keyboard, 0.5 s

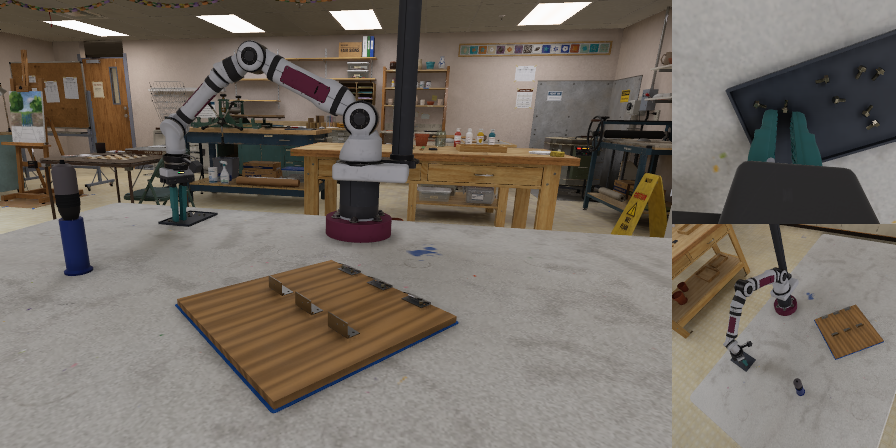R -434 278 1111, -5 100 4, 63 0 77, 11. Camera 295, 0 26 97, 100 -2 0

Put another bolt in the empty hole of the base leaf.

> x8
